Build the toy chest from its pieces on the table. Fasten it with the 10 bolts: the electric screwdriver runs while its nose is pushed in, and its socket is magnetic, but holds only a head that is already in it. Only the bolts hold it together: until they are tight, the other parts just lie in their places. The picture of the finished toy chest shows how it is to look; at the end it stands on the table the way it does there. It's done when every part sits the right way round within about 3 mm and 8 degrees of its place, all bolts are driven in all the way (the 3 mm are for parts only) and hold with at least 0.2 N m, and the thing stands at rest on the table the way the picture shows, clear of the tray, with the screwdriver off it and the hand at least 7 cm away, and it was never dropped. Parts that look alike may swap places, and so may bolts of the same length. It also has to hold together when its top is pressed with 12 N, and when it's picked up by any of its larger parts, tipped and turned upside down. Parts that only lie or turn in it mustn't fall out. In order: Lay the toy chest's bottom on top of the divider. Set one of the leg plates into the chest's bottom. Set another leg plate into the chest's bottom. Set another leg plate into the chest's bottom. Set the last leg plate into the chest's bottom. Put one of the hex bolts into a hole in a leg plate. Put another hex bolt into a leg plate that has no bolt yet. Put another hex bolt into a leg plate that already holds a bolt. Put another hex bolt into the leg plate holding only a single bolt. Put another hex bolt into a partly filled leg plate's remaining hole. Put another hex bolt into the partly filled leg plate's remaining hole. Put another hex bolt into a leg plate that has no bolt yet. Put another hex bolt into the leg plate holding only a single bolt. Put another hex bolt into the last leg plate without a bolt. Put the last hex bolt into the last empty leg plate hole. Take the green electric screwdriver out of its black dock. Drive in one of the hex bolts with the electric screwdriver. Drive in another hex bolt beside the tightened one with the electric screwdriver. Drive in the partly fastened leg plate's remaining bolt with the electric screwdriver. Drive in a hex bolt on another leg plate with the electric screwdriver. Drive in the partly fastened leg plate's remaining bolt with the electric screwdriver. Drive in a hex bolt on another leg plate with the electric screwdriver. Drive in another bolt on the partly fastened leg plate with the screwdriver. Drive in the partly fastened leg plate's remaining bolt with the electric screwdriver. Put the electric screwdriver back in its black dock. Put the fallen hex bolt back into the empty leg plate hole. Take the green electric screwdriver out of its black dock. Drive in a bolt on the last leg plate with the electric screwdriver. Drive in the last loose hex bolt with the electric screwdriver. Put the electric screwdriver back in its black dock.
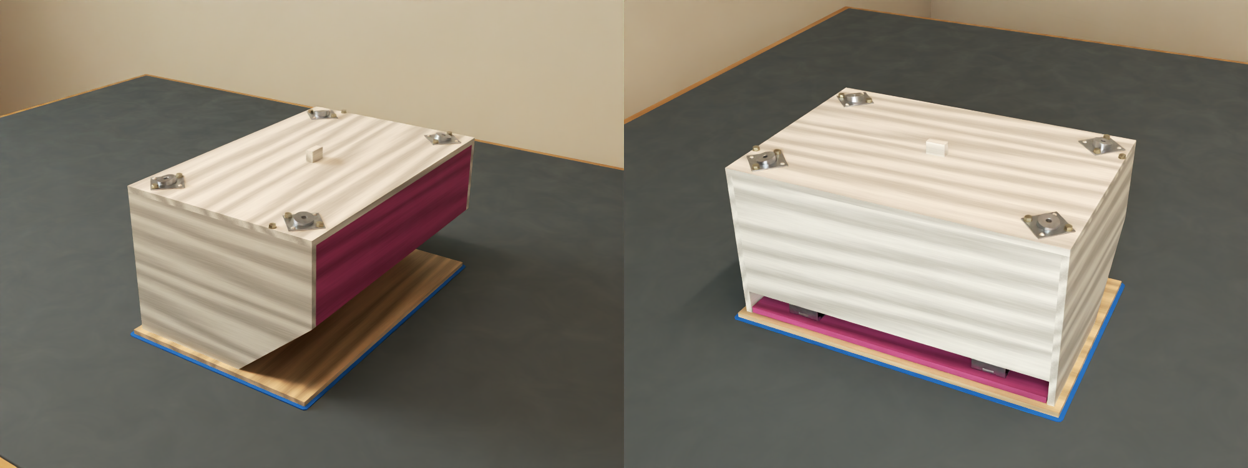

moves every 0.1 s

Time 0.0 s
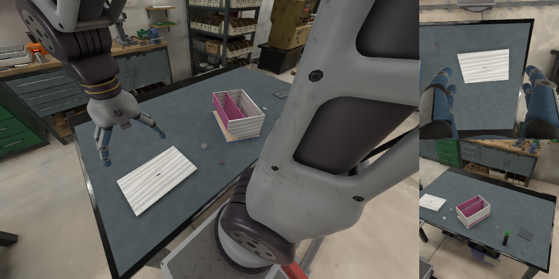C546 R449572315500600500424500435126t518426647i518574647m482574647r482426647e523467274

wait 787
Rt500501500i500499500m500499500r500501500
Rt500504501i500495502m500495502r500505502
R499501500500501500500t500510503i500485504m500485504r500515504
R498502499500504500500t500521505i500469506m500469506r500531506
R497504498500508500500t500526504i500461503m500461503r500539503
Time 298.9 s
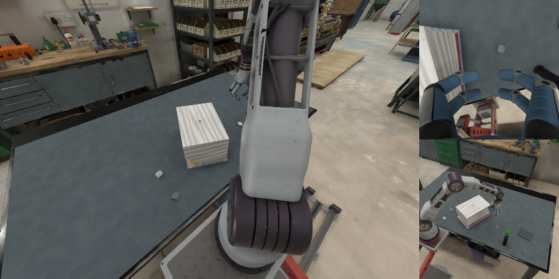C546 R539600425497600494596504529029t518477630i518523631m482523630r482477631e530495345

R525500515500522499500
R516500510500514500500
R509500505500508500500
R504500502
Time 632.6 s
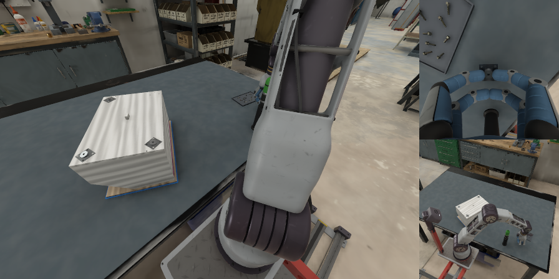C546 R567596407500600500593500464011t518486631i518513631m482506629r482494630e544484331

R462486511500469501500
R460486510500468501500
R459485507500468501500
R459485506500469501500
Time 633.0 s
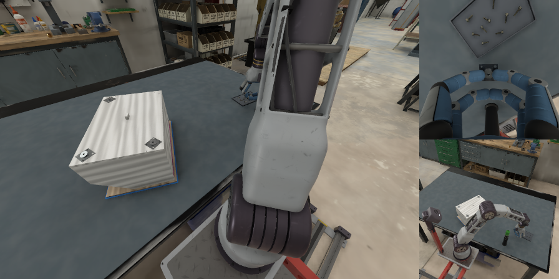C546 R551590411499600500600501507011t518486631i518513631m482506629r482494630e537482330

R459485506500469501500
R458486504500469501500
R457486502500469501500
R457487500500469501500
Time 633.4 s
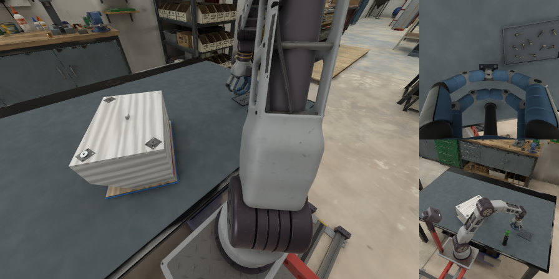C546 R534584412499600499587501549011t518486631i518513631m482506629r482494630e531481328

R457488500500469501500
R457487498500469501500
R457486496500469501500
R456485495500469501500
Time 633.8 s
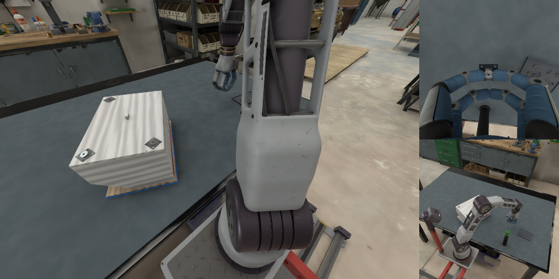C546 R516579411499600499558502581011t518486631i518513631m482506629r482494630e524479326

R455486494500469501500
R455488493500469501500
R457488491500469502500
R458488490500468502500
